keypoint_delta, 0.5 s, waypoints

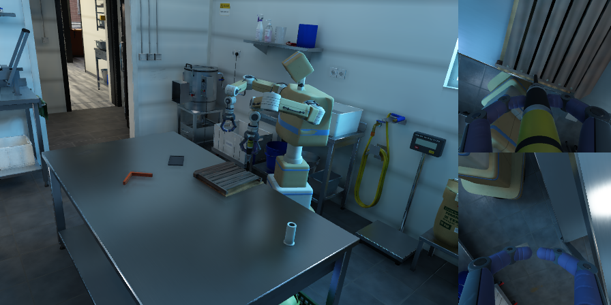R 44 772 2345, -1 100 0, -97 -1 -23, 6, tips 0 -12 130, 0 11 130. L 173 740 1864, -2 100 0, -90 -2 44, 23, tips 0 22 130, 0 -18 130. Base. Camera 894, 3 37 93, 100 -7 0

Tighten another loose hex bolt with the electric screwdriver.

R500500500504500501496500499t500500500i500500500 L503492504513500493486499506t500480488i500529480 B500500500
